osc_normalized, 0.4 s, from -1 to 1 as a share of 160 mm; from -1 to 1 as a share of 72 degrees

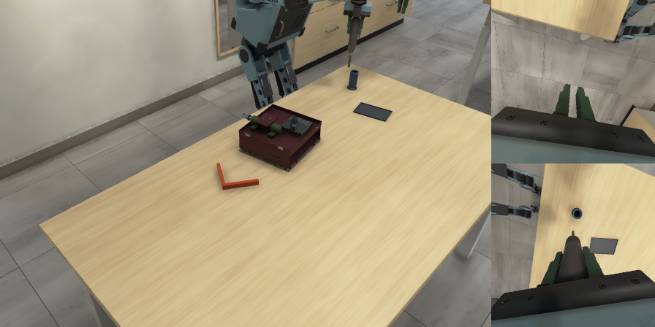R 468 -54 1063, 0 0 -100, 87 49 0, 36. L 458 376 1047, 0 -1 -100, -100 2 0, 13. Base. Camera 1426 -1674 1768, -56 55 -62, 71 71 0

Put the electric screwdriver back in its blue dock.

[-0.008, 0.307, -0.056, 0.000, 0.000, 0.000, 1.00, 0.000, 0.000, 0.000, 0.000, 0.000, 0.000, 0.76, 0.000, 0.000, 0.000]
